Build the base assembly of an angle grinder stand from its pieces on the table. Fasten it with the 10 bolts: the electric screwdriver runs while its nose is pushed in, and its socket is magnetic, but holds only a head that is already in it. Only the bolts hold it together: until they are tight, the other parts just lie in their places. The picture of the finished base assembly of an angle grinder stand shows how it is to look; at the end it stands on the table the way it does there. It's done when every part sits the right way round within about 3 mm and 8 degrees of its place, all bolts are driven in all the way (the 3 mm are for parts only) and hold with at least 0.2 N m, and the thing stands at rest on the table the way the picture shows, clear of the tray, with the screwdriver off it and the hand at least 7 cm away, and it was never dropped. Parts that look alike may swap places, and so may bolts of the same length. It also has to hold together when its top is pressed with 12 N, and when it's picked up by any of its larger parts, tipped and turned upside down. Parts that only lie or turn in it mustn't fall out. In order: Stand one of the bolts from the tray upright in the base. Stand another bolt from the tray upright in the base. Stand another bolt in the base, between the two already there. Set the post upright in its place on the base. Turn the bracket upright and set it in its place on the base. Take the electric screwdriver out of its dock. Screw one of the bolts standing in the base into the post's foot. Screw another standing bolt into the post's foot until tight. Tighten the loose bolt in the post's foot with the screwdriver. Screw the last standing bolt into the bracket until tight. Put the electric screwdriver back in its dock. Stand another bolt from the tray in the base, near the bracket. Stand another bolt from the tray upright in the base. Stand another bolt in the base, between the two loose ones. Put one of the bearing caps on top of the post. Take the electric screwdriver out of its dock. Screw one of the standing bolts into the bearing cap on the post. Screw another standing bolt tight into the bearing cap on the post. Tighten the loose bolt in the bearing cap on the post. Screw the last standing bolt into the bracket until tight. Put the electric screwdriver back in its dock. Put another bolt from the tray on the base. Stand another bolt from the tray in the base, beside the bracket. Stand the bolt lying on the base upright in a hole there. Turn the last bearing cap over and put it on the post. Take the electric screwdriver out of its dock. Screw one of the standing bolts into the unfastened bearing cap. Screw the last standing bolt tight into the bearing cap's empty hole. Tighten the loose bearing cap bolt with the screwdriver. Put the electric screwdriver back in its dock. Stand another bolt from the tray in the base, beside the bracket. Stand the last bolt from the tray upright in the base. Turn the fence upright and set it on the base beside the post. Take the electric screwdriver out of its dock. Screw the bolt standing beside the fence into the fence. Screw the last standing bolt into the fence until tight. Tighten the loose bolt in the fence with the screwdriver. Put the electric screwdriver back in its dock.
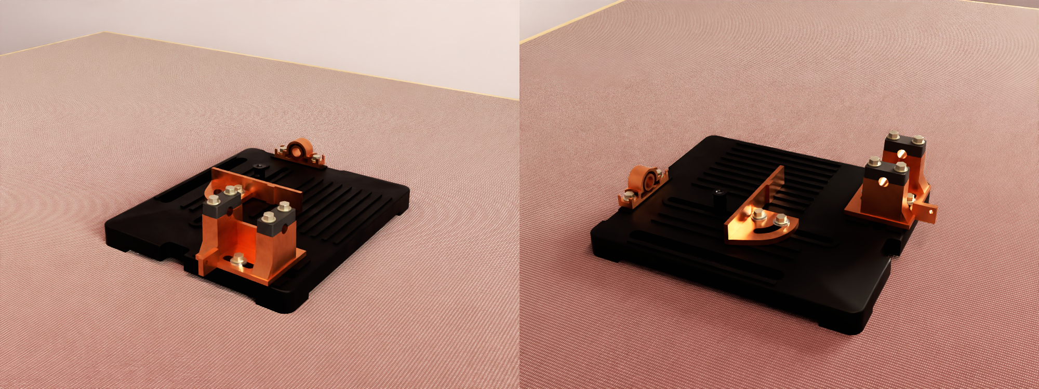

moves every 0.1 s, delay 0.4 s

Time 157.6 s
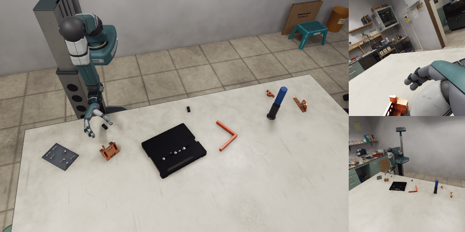C549 R413734435565537434429500430085t515497625i524597625m506597625e399630479

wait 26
R501500498
R502500494
R504500489
R505500483499499499500
R507501478
R508502474
R507503475499499499500
R506507481
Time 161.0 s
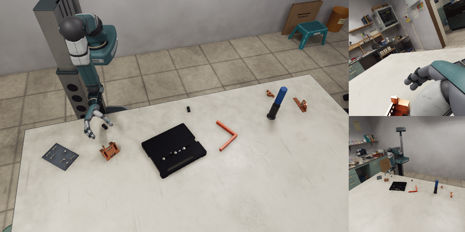C549 R414735431566537434429500429085t515497625i524597625m506597625e400630479

R505513487
R503520493
R502525497
R502527498500500500500
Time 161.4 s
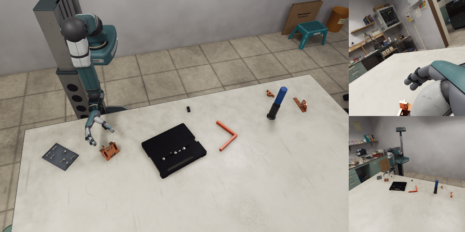C549 R417736421567535435430500428085t515497625i524597625m506597625e401633478

R503525497
R503521497500499501500
R504516496
R504511496
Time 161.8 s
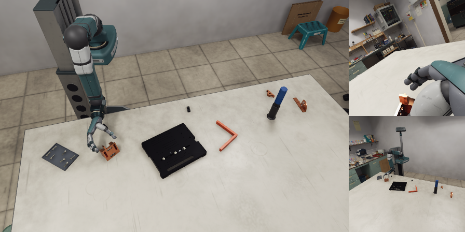C549 R419744419568535435431500428085t515497625i524597625m506597625e402642474

R503507497
R501503499
hold
R500500501500500500500
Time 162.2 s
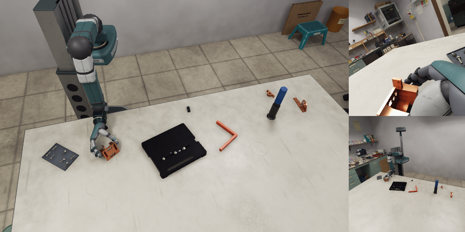C549 R420752417568535436432499427085t515497625i524597625m506597625e404649472

hold
R500500500
hold
hold
Rt500504500i500495500m500495500
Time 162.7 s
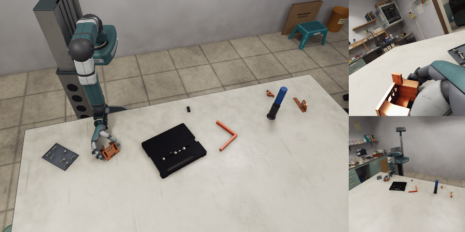C549 R421754417569535436432500427085t515497625i524597625m506597625e404650472

hold
Rt500504500i500495500m500495500
Rt500504500i500495500m500495500
Rt500504500i500495500m500495500
Rt500504500i500495500m500495500
Rt500504500i501500500m500501500
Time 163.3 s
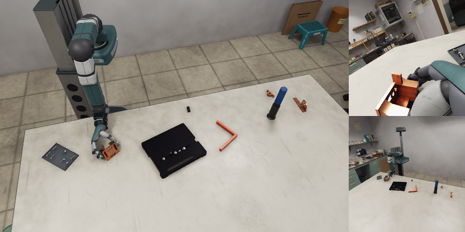C549 R421754417569535436432500427076t515501625i524592625m506592625e404650472

Rt500505500i500497500m500498499
Rt501519499i499490500m500491498
Rt502533496i499482499m500483497
Rt502537494i499480499m500482497
Rt502538493i499479498m499480497
Ri498479498
hold
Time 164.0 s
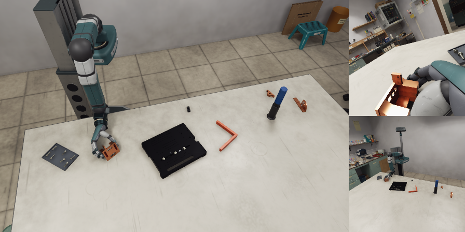C549 R421754417569535436432500427066t515506625i524587625m507587625e404650472

Rt503538493
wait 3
R500496501
R500491501
R500482500
R500475499
R500475499t502538493
R500481500
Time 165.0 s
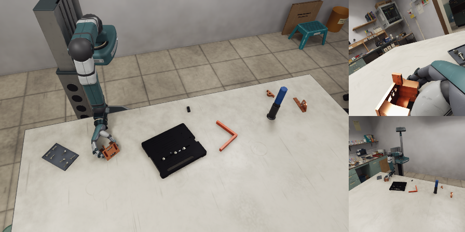C549 R421752417569535436432499427066t515506625i523587625m506587625e404648473

R501490500
hold
R500499500
hold
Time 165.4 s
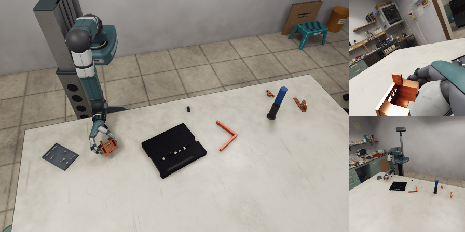C549 R421743417568535436432500427066t515506625i523587625m506587625e403639475

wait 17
R500499500500500502500
R499498500500499505500
R497497499500498508500
R496498498500497512500m500481497
R495497498500497515500
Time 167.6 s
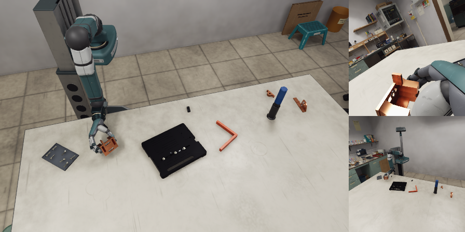C549 R421742417568535436432499427066t515506625i523587625m506587625e403638476

R494497498500496517500
R494497498501496518500
R495497498501495517500m500480496
R496497498501495517500
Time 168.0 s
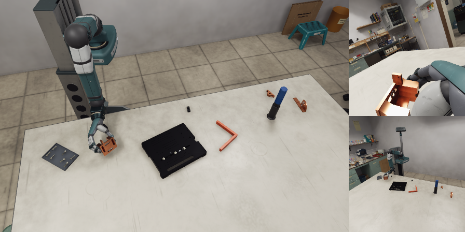C549 R419742416565544438435490425066t514506625i523587625m506587625e402635477

R496497498500495517500
R496496498500494518500
R495496499501494518500
R495496498501494517500
